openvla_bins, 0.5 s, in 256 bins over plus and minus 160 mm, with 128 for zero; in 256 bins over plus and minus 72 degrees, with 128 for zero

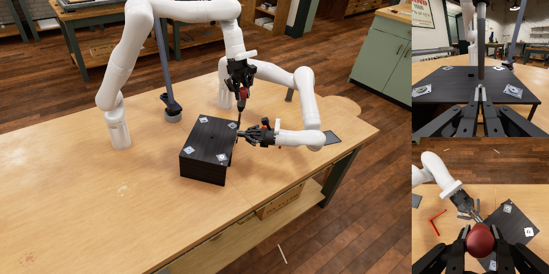R 146 -173 1044, 21 91 37, -84 36 -42, 36. L 164 -15 1173, -96 -10 27, 28 -63 72, 3. Camera 932, 2 -75 -66

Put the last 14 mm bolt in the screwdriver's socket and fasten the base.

126 151 147 128 128 128 77 128 145 143 128 128 128 9
